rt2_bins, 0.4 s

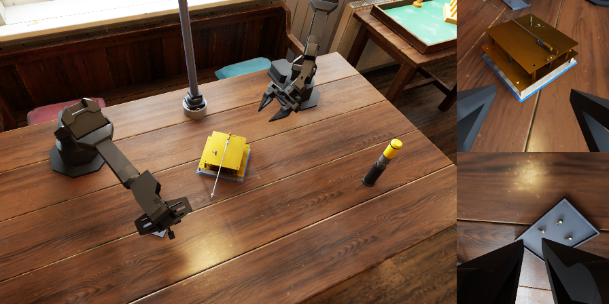R 488 -272 104, -33 16 -93, 3 -98 -18, 14. L 238 189 138, 17 -81 -56, -98 -20 -1, 60. Camera 937 -359 1001, -54 31 -78, 42 91 7

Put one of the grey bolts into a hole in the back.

0 130 112 126 115 141 78 199 128 128 128 128 128 128 25
